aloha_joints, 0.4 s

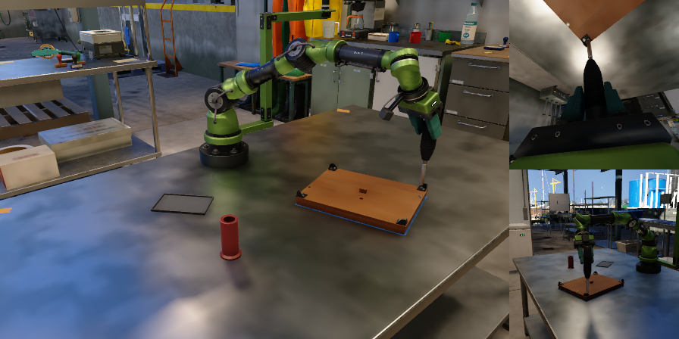R joints -27 57 -42 43 -82 -99 127, 582 245 195, 10 54 -83, -99 16 -1, 37. Camera 1079 -730 534, -71 57 -40, 63 78 -2
[-0.479, 1.002, -0.731, 0.755, -1.430, -1.725, 2.217, 0.40]

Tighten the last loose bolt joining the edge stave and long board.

[-0.481, 1.006, -0.731, 0.759, -1.428, -1.715, 2.208, 0.30]
